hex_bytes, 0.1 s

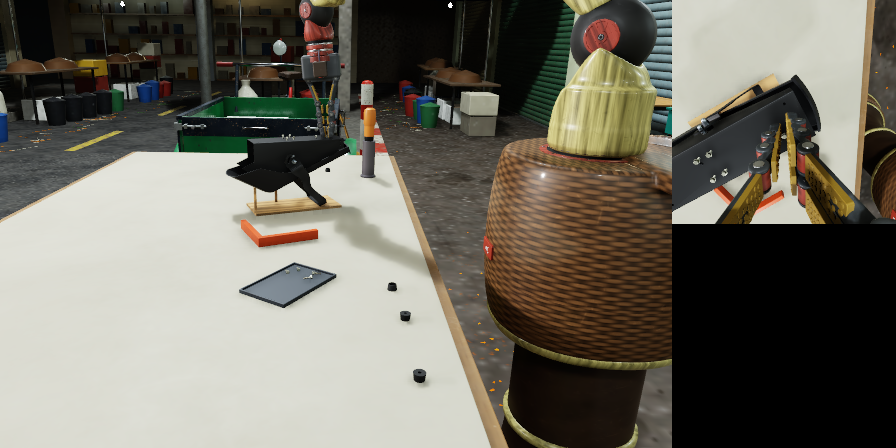R -20 208 1378, 10 99 -3, 99 -10 -7, 6. Base. Camera 400, 0 31 95, 100 -1 0

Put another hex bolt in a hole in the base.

8017FC7F9800800800D82800800800
